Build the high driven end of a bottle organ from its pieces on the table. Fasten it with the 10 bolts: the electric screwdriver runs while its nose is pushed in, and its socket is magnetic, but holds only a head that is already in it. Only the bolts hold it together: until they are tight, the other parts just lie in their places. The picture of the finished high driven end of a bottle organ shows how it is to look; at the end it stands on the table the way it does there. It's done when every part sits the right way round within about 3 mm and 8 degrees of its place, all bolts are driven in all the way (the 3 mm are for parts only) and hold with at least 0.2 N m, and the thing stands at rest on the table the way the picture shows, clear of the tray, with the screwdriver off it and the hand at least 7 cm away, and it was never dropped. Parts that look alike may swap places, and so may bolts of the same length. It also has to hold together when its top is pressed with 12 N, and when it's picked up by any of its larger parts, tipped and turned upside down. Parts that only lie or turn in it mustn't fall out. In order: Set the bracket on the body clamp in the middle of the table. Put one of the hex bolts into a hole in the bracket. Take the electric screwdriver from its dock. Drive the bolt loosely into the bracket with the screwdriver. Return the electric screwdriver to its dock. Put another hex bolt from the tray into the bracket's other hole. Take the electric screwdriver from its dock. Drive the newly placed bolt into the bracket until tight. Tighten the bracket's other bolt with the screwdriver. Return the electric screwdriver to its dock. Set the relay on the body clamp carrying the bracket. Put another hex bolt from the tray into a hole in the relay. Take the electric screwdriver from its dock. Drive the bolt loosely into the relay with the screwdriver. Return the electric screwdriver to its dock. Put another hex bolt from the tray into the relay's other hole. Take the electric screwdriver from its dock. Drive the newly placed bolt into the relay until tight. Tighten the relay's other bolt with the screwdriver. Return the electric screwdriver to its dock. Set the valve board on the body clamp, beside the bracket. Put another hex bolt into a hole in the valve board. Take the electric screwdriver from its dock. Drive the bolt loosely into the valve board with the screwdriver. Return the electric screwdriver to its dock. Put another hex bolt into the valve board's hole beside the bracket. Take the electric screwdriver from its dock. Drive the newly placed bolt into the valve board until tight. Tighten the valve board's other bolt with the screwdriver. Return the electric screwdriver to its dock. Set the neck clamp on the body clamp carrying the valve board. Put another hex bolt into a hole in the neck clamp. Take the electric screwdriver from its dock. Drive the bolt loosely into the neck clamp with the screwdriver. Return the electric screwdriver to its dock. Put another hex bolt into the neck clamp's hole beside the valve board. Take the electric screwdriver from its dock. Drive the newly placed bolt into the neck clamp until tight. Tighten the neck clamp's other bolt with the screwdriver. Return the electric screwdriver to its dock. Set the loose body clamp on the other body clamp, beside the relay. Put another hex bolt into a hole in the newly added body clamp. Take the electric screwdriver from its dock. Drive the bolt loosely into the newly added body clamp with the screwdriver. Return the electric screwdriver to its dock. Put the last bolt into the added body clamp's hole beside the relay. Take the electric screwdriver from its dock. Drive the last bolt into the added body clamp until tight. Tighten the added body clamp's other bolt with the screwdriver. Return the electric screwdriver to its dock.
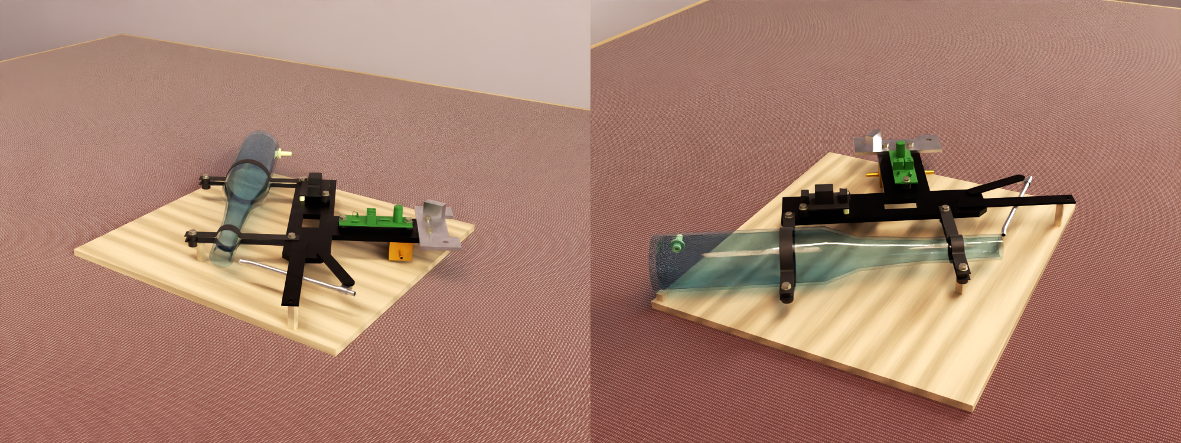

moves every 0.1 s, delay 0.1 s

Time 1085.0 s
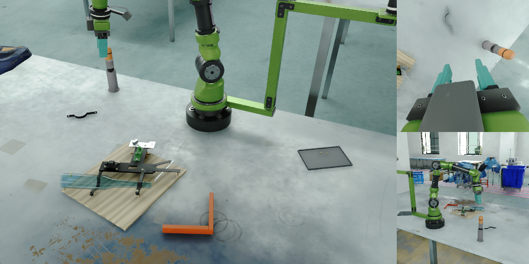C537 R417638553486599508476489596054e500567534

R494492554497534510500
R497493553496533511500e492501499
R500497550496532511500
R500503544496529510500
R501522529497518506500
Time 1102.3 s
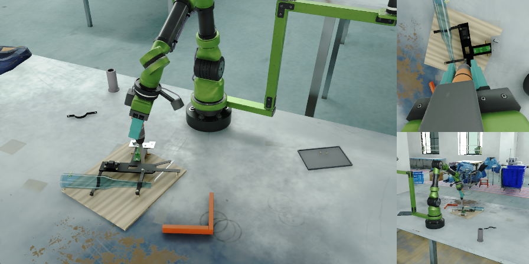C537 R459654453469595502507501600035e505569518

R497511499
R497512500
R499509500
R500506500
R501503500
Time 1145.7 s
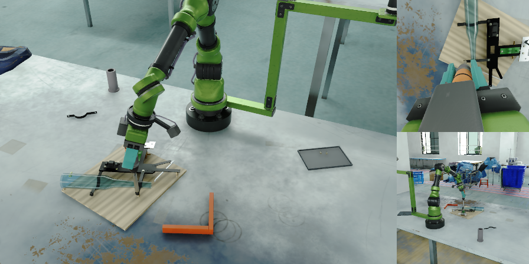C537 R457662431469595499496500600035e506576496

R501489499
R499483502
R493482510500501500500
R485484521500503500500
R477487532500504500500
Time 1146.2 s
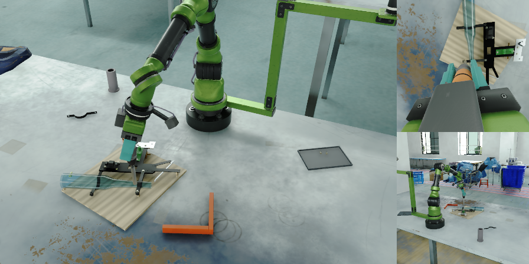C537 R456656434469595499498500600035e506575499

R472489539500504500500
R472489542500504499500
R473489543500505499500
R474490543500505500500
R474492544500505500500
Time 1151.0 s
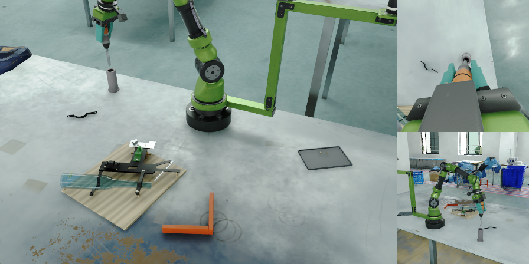C537 R409642588472595514547501588035e484572532

R501513500
R501522500
R500527499501500500500
R500530499
R500531500
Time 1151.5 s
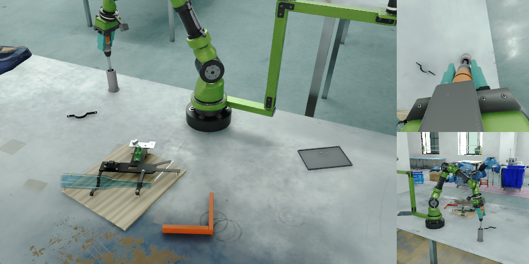C537 R409653588472595514547500588035e482573532

R500528501e484508497
R500523501
R501518501e488506497
R501514502
R501512501
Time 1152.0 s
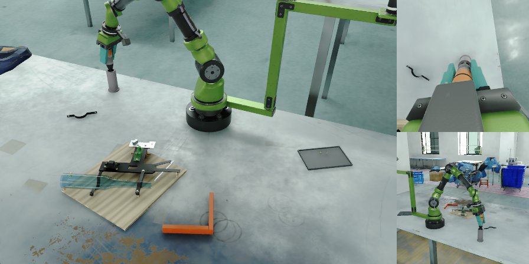C537 R409666588472595514547500588035e475576531

R500510500500500500521
R500506500e495503498
hold
hold
hold
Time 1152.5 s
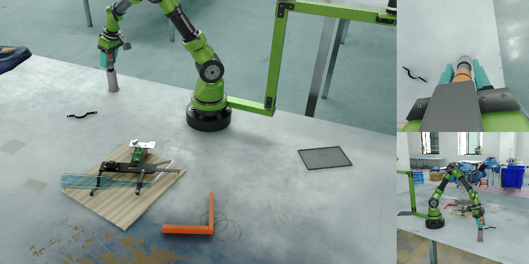C537 R409669589472595514547500588050e472578530

hold
hold
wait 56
R501497499
R503489497
R506479496500500500505
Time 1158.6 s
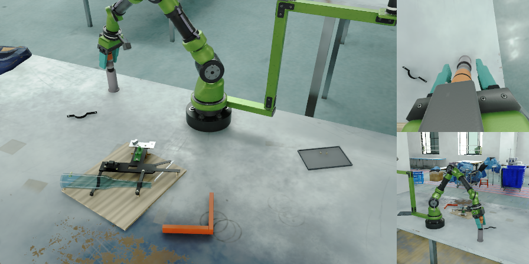C537 R410669588472595515547500588056e472577530

R508471496
R509468495500499500504
R511469494500498499500
R517475491503493498500
R529485485508483495500
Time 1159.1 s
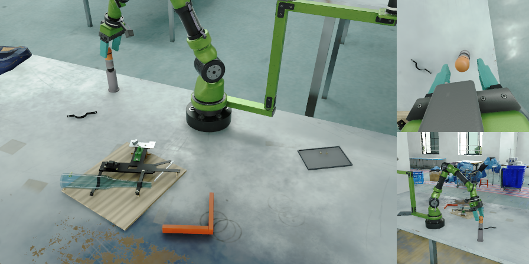C537 R413656586472595514546500589061e484572529

R535496479511474492500
R530504475513469491500
R519508474514467490500
R505513472514466489500
R493519471514466488503
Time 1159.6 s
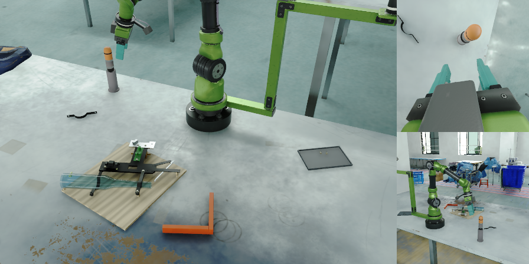C537 R428652575476595522500478597060e510567541

R482523470514466488500
R476525470513467488500
R473525471512468487500
R472525472512468487495
R472525471512469486500
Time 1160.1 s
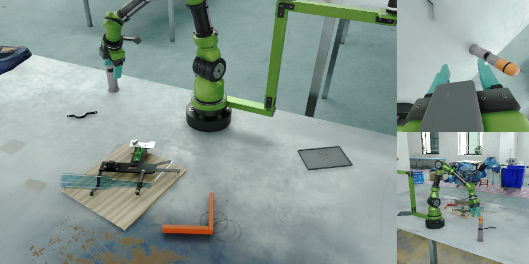C537 R419664559480593532439463570063e494569524

R471525470511469486500
R469524469511469485505
R468524470510469485500
R469523472510470485500
R472521475509473485500
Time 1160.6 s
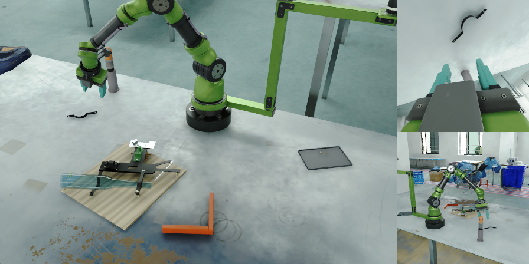C537 R404678543484590541404476515058e475580509

R477518478508477487500
R483514481506482490500
R488510487504487493500
R492507492503491496500
R496504496501496498500
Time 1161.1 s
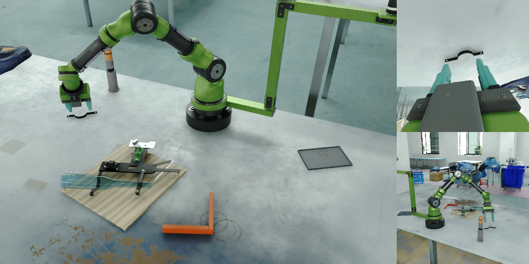C537 R393686532486587548403498475058e464591503

hold
R500500501500500500500
hold
hold
hold
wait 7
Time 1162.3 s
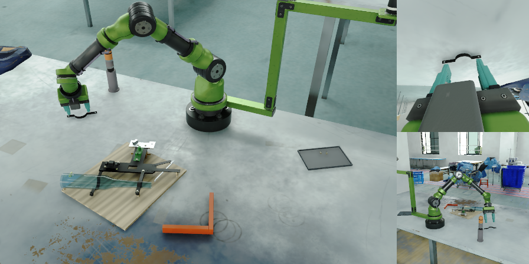C537 R392688531486587548404500471058e463592503

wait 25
R500500500500500500495
R499505505500501500500
R497512510500502500494
R497515512500502500504
R497514511
R497512508
R498510506
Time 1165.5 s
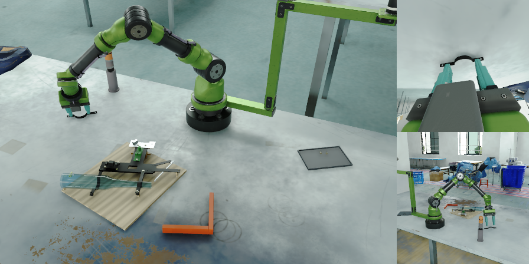C537 R391692535487587548404501474052e459596503

R499506503
R500503501
hold
R500500500500501500500
hold
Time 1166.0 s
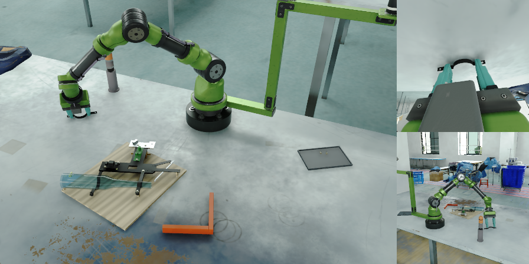C537 R390696537487587548404500473052e458597504

R500500500
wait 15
R500500501
R499500502500499500500
R499501504
R499501505
R499500505
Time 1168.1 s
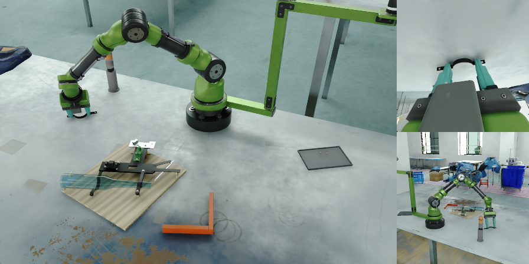C537 R390696538487587548404500473052e457597504

R499500505
R499500505
R499500505
R499500504
R499500504
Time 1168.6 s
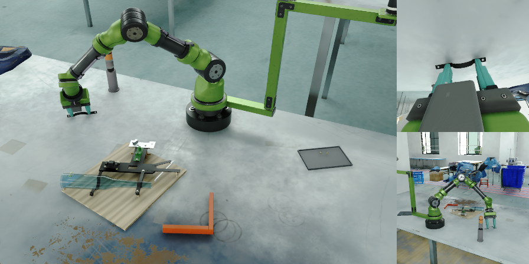C537 R389696541487587548404500474052e457597505

R499500504
hold
hold
hold
hold
Re499498506
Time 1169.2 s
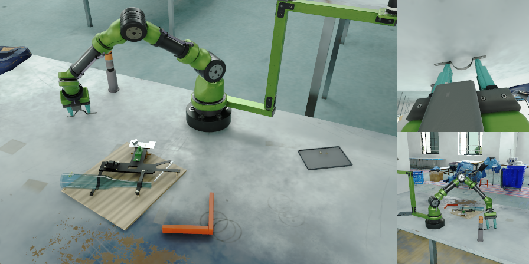C537 R389696542487587548404500474052e456597506

hold
hold
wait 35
R500496500
R500488498
R500482497498503502496
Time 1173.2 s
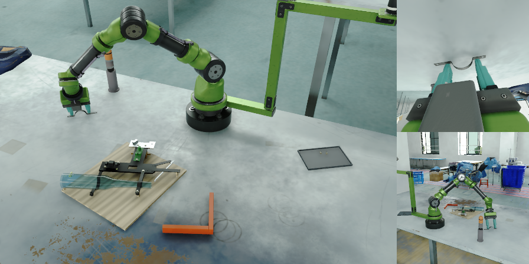C537 R389696542487587548404500474052e456597508

R499484496494511505500
R499489497490521507490
R499493497487529510500
R499496498485534511494
R499496499485536510500
